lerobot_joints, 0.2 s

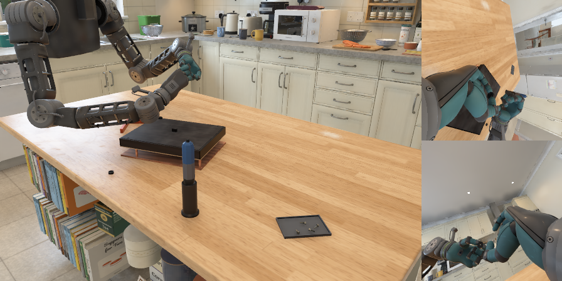R joints 8 14 -12 93 132 -50 -50, 523 -61 257, 1 100 -1, 71 0 70, 17, tips 17 25 106, 17 69 108, 6 43 74, -10 40 66. L joints 16 19 -23 113 58 -61 98, 520 -9 256, 0 -100 0, -71 0 70, 5, tips 17 -33 106, 18 -60 108, 7 -45 65, -10 -42 58. Torso joints 352. Base. Camera 950 -1284 521, -24 89 -38, 97 25 -1
{"right_j1.pos": 7.7, "right_j2.pos": 14.2, "right_j3.pos": -11.7, "right_j4.pos": 93.2, "right_j5.pos": 131.6, "right_j6.pos": -50.1, "right_j7.pos": -49.7, "right_grip.pos": 17, "right_thumb_x.pos": 17.1, "right_thumb_y.pos": 24.6, "right_thumb_z.pos": 106.3, "right_index_x.pos": 17.3, "right_index_y.pos": 68.7, "right_index_z.pos": 107.6, "right_middle_x.pos": 6.4, "right_middle_y.pos": 43.5, "right_middle_z.pos": 74.3, "right_ring_x.pos": -9.8, "right_ring_y.pos": 40.2, "right_ring_z.pos": 66.0, "left_j1.pos": 16.4, "left_j2.pos": 19.3, "left_j3.pos": -22.7, "left_j4.pos": 112.7, "left_j5.pos": 58.2, "left_j6.pos": -60.7, "left_j7.pos": 98.2, "left_grip.pos": 5, "left_thumb_x.pos": 17.4, "left_thumb_y.pos": -32.6, "left_thumb_z.pos": 106.1, "left_index_x.pos": 18.1, "left_index_y.pos": -60.0, "left_index_z.pos": 107.7, "left_middle_x.pos": 6.6, "left_middle_y.pos": -44.7, "left_middle_z.pos": 64.9, "left_ring_x.pos": -10.0, "left_ring_y.pos": -42.4, "left_ring_z.pos": 57.5, "t1.pos": 352.1, "forward.pos": 0.0, "left.pos": 0.0, "turn_left.pos": 0.0}

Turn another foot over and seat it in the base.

{"right_j1.pos": 7.6, "right_j2.pos": 15.9, "right_j3.pos": -11.1, "right_j4.pos": 92.9, "right_j5.pos": 133.6, "right_j6.pos": -51.0, "right_j7.pos": -50.0, "right_grip.pos": 18, "right_thumb_x.pos": 17.0, "right_thumb_y.pos": 24.7, "right_thumb_z.pos": 106.3, "right_index_x.pos": 17.3, "right_index_y.pos": 68.0, "right_index_z.pos": 107.5, "right_middle_x.pos": 6.2, "right_middle_y.pos": 43.5, "right_middle_z.pos": 73.7, "right_ring_x.pos": -9.8, "right_ring_y.pos": 40.5, "right_ring_z.pos": 65.7, "left_j1.pos": 16.3, "left_j2.pos": 19.3, "left_j3.pos": -22.8, "left_j4.pos": 112.7, "left_j5.pos": 58.2, "left_j6.pos": -60.7, "left_j7.pos": 98.2, "left_grip.pos": 0, "left_thumb_x.pos": 17.6, "left_thumb_y.pos": -34.3, "left_thumb_z.pos": 104.8, "left_index_x.pos": 19.0, "left_index_y.pos": -55.5, "left_index_z.pos": 105.9, "left_middle_x.pos": 6.6, "left_middle_y.pos": -44.8, "left_middle_z.pos": 64.9, "left_ring_x.pos": -9.9, "left_ring_y.pos": -42.4, "left_ring_z.pos": 57.4, "t1.pos": 352.4, "forward.pos": 0.1, "left.pos": 0.0, "turn_left.pos": 0.0}
